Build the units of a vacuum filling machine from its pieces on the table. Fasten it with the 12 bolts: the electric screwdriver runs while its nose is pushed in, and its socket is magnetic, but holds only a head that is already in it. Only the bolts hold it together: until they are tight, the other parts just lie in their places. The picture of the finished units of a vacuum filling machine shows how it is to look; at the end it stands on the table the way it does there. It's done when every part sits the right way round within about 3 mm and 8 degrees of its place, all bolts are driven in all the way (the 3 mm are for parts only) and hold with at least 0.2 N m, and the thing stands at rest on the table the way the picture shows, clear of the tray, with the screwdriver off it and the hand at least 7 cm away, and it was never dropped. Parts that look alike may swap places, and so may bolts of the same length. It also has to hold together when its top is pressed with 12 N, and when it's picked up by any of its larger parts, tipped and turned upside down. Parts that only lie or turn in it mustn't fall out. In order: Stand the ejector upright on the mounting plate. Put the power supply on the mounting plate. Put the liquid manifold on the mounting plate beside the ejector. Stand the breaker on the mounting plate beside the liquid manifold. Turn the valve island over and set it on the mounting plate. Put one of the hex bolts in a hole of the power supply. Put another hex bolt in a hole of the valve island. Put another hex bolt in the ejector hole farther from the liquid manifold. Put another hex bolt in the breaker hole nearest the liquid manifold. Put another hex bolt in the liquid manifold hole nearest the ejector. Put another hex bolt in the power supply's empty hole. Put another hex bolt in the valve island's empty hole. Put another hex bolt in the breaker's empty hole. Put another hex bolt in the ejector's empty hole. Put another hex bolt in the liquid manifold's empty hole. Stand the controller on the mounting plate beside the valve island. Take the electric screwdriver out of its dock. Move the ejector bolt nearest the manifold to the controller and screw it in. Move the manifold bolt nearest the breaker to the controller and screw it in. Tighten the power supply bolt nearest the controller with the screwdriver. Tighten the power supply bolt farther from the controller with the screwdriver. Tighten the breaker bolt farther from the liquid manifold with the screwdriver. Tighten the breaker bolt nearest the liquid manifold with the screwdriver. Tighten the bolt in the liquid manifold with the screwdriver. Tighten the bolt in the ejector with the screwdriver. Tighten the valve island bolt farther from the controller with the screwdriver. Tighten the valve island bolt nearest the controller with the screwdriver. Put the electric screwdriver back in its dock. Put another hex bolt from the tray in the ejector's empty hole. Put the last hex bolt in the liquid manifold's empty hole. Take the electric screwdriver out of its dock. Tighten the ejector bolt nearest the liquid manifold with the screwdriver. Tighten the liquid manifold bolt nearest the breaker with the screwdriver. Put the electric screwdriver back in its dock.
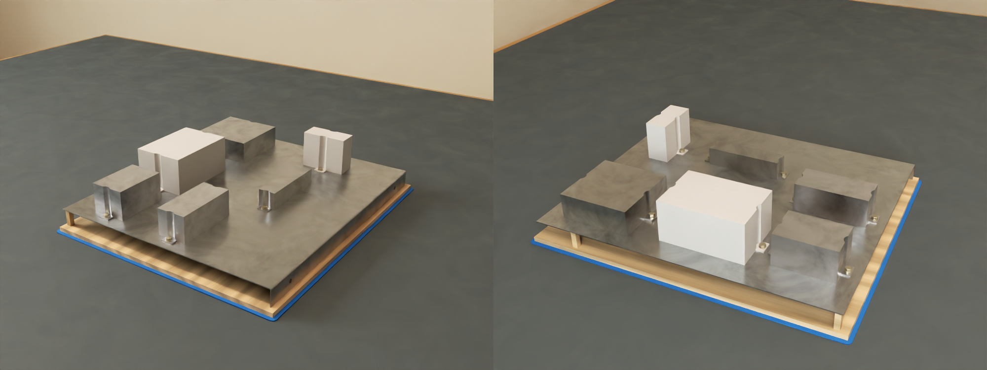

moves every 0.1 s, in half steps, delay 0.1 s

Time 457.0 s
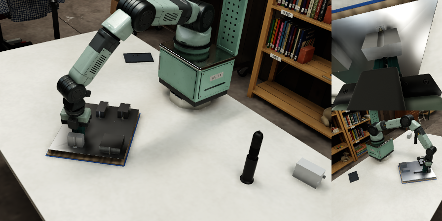C534 R436723527503598518401501513010e483611552

hold
hold
hold
hold
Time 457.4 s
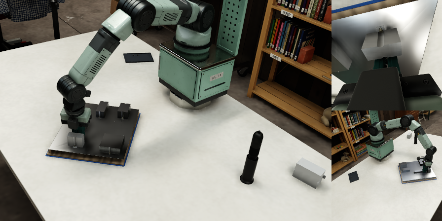C534 R436723527503598518401501513010e483611552

hold
hold
hold
hold
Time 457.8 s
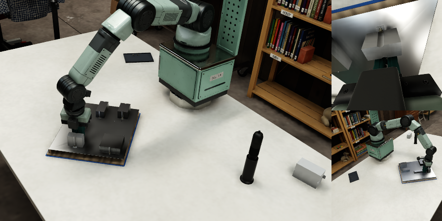C534 R436723527503598518401501513010e483611552

hold
hold
hold
hold
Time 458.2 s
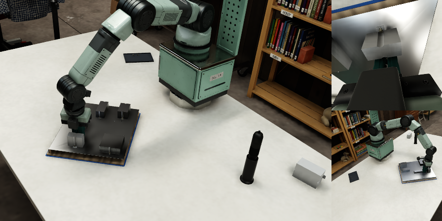C534 R436723527503598518401501513010e483611552

hold
hold
hold
hold
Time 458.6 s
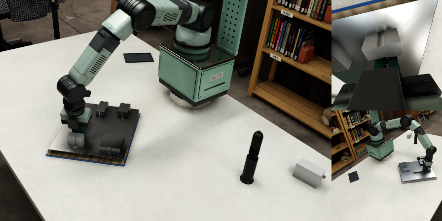C534 R436723527503598518401501513010e483611552

hold
hold
hold
hold
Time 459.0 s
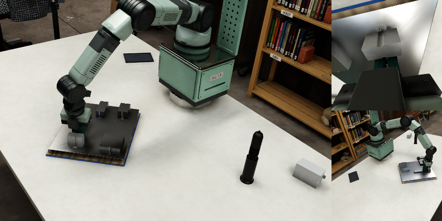C534 R436723527503598518401501513010e483611552

hold
hold
hold
hold
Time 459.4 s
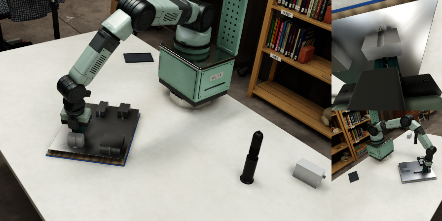C534 R436723527503598518401501513010e483611552

hold
hold
R500500500
R500492498
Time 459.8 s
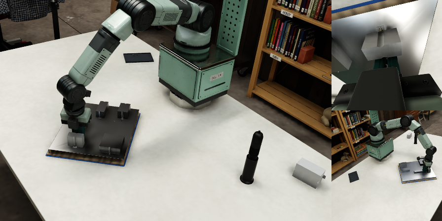C534 R436723527503598518401501513010e483611552

R499478496
R499462492
R506454489500498500505
R534460490500490500500
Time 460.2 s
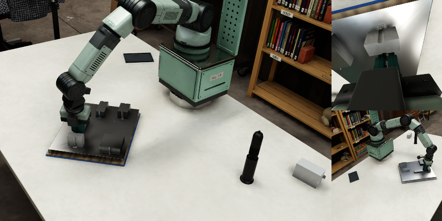C534 R436717525503598518401500513010e485606553

R563470491500480500511
R585480492498474500500
R596488494498470500506
R602492497498470500500
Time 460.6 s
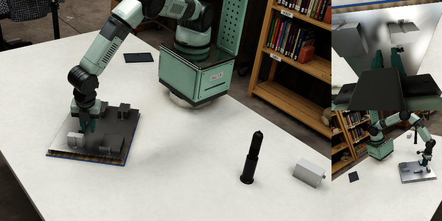C534 R450712524500599517400500498027e495594551

R602490499498470500507
R599490503498468500500
R601490505498466498507
R600490511498466498500
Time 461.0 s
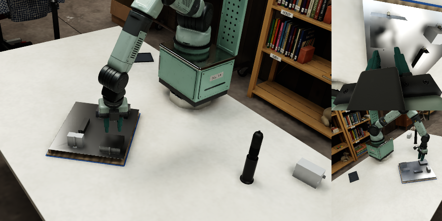C534 R472710523496599515404500474040e506585551

R603490514498466498507
R597490515498466500500
R597488517498462500509
R597486517498460498500
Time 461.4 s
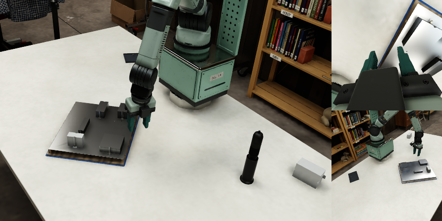C534 R494708526493599512414500449055e519577553

R599484517499458496509
R598484519498458498500
R598486519498456498510
R601486517499452496500
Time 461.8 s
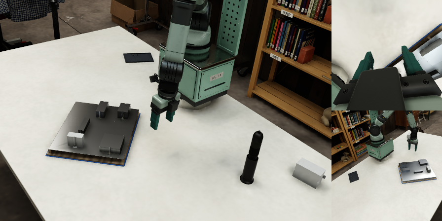C534 R516704530492599508434500424073e531570557

R599486513499450496511
R599486505499448496500
R602486499499446496504
R601486489499448496500e551492511
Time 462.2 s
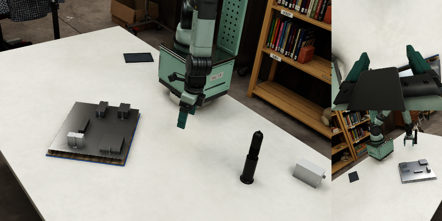C534 R537701532492600503468501405091e541566560

R604488484499450496503
R601490477501452496500
R600494471501454496500
R599496466501458496500
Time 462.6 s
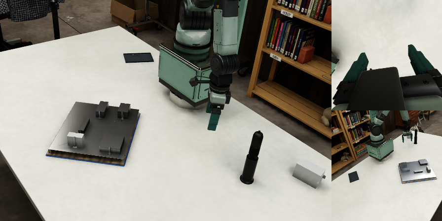C534 R559699528494600500505501400094e551567560

R598498464501462496500
R596500462500464498500
R596502460498466498500
R594504461499470496500
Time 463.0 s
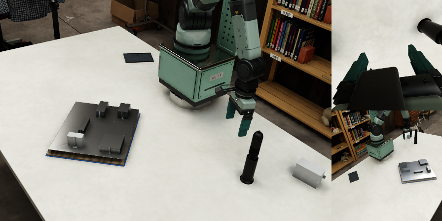C534 R580698519496600499533501406094e558573556

R594506461501472496500
R594508461500474498500
R592510461500478498500
R592510461500480498500
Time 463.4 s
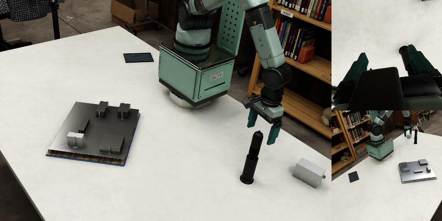C534 R601700511498600499552501415094e565582550

R594512459500480498500
R595514458500480498500
R593514457500480498500
R592514459498480498500
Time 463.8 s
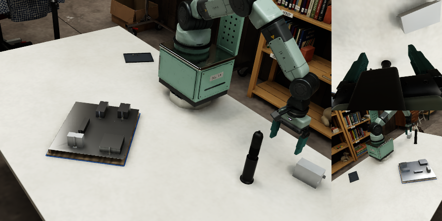C534 R621702501499600500564501423094e575597545

R590516461498482498500
R573524468500486498500
R552534479500490500500
R529536487498494500500
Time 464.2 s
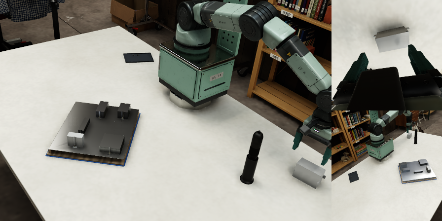C534 R638707494499600500573501432094e585615544

R509532493
R500518498
hold
hold
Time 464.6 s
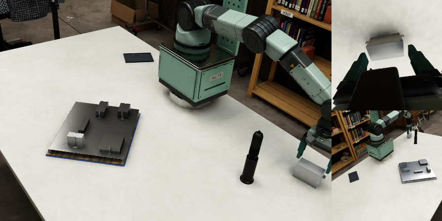C534 R640712493499600500574500433094e587619544

hold
hold
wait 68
R498506500
R492514501
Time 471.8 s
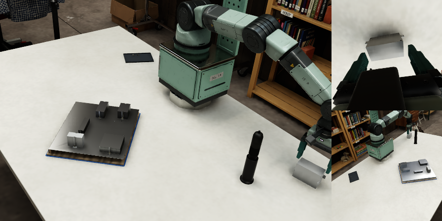C534 R640712493500600499574500433094e586619543

R490524500
R496532499
R500536498
R502530500
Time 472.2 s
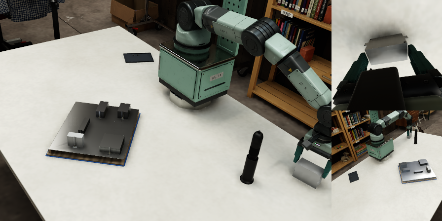C534 R639719492499600500574500433094e586623543

R500520500
hold
R500502500
R500500502500500500460
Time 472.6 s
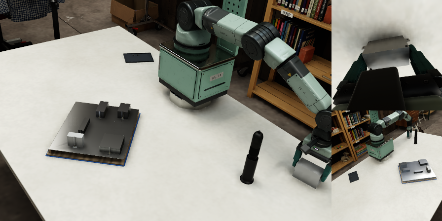C534 R639722493499600499574500433094e587625543

R500500500500500500460
R500500498500500500460
R500500500500500500460
R500500500500500500490
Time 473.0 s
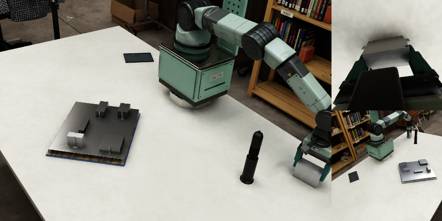C534 R639721492499600499574500433087e587625543

R500500500500500500490
R500500500500500500490
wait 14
R500488500
R500472502500502500500
R490456508500508500500
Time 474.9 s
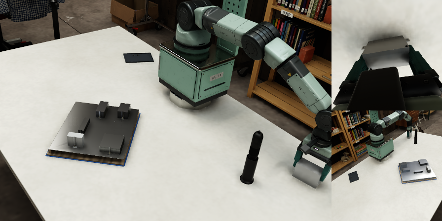C534 R639720493499600499574500433087e587623543

R475452518500516500500
R451468534500532500500e474412510
R430490551500546500500
R416502561502552500500
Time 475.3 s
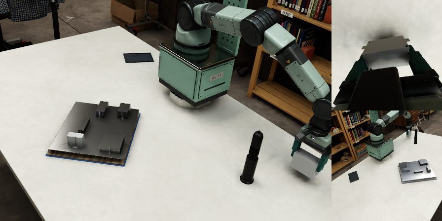C534 R632713498500600499561499421087e581605545

R414506560502552500500
R416508561502554502500
R416506561502554502500
R416506563500554500500
